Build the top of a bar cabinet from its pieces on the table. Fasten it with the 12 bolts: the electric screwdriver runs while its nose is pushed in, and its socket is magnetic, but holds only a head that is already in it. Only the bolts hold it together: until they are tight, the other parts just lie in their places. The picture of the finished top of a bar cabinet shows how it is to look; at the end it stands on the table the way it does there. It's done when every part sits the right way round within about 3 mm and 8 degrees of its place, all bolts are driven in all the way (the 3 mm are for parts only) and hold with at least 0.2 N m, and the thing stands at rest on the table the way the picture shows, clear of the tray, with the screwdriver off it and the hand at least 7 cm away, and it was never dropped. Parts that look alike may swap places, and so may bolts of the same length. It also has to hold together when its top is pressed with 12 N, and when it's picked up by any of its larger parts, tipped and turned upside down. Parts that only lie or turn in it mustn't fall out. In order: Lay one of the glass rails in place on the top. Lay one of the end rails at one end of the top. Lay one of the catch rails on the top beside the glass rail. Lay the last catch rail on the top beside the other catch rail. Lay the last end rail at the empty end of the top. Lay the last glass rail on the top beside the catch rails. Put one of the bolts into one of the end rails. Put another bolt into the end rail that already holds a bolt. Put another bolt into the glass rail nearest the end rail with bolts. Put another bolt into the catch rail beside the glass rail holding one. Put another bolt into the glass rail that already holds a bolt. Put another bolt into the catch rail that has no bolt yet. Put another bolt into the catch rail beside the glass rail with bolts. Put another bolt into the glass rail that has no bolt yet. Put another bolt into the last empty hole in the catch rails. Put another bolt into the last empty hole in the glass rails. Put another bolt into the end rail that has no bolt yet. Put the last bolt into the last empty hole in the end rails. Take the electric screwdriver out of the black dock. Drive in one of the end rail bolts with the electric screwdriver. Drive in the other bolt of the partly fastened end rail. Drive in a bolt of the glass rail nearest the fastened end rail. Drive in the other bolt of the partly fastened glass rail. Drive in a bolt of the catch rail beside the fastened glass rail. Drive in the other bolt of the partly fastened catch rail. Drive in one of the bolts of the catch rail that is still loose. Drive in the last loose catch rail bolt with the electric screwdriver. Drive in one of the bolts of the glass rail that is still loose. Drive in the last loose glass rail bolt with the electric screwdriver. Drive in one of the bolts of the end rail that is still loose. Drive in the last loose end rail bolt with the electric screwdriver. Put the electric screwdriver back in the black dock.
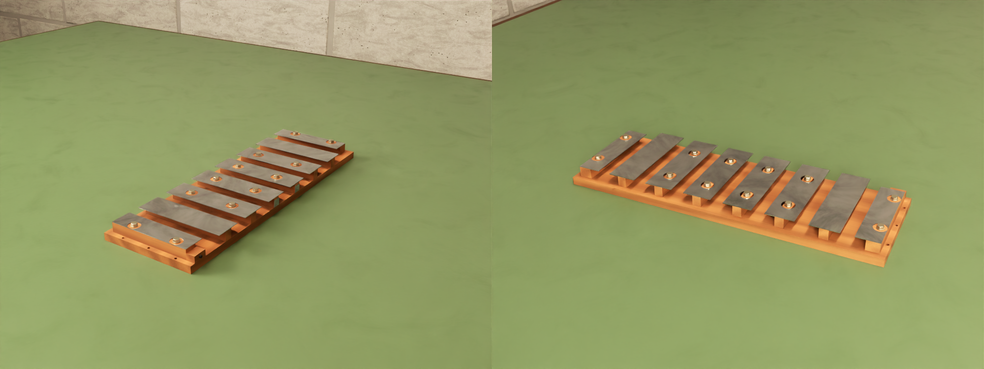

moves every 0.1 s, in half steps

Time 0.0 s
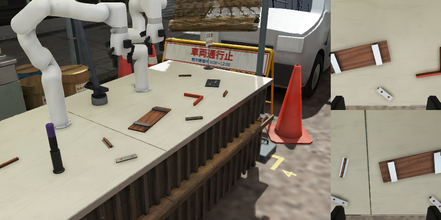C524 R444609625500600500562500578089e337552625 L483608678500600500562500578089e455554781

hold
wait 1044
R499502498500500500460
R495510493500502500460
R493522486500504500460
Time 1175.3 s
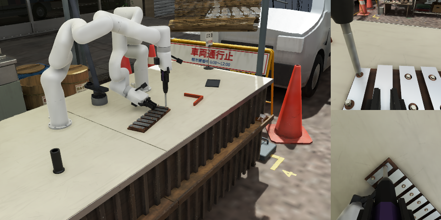C524 R494644671501600499537499407028e394566636 L476683667585537463460500408013e438561726

R498498497
hold
R498500501
R501502502
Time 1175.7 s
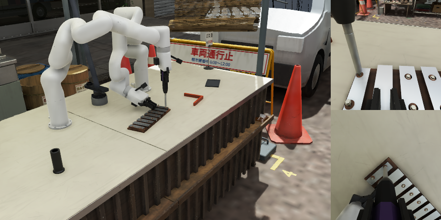C524 R494644671501600499537499407028e394566636 L476683667585537463460500408013e438561726

hold
R500500500
hold
hold
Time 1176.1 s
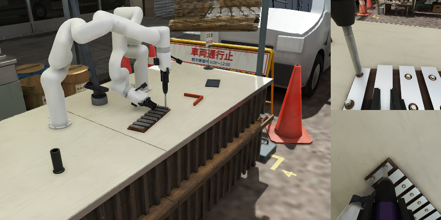C524 R494645671501600499537499407028e394566636 L476683667585537463460500408013e438561726

hold
hold
hold
hold
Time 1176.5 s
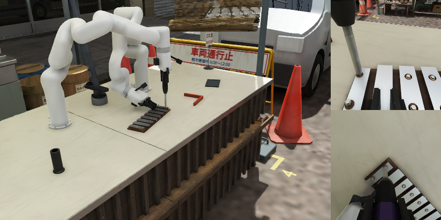C524 R494645671501600499537499407028e394566636 L476683667585537463460500408013e438561726

hold
hold
hold
hold
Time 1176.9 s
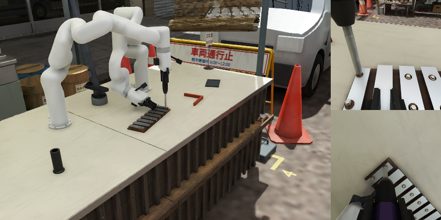C524 R494645671501600499537499407028e394566636 L476683667585537463460500408013e438561726

hold
hold
hold
hold
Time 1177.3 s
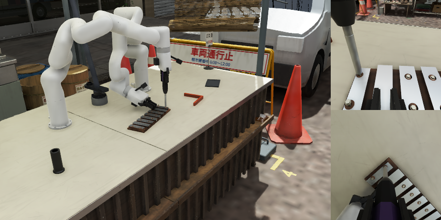C524 R494645671501600499537499407028e394566636 L476683667585537463460500408013e438561726

hold
hold
hold
hold
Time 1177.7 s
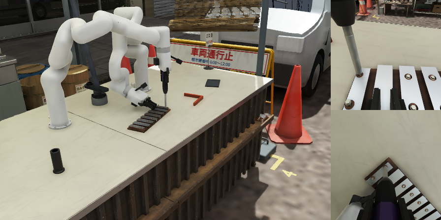C524 R494645671501600499537499407028e394566636 L476683667585537463460500408013e438561726

hold
hold
hold
hold
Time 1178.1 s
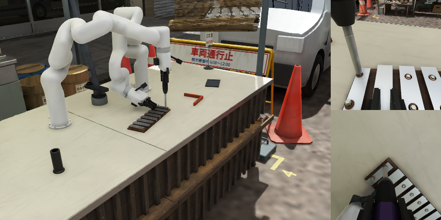C524 R494645671501600499537499407028e394566636 L476683667585537463460500408013e438561726

hold
hold
hold
hold
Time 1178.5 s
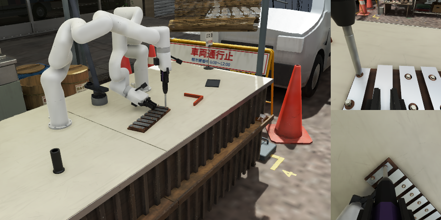C524 R494645671501600499537499407028e394566636 L476683667585537463460500408013e438561726

hold
hold
hold
hold
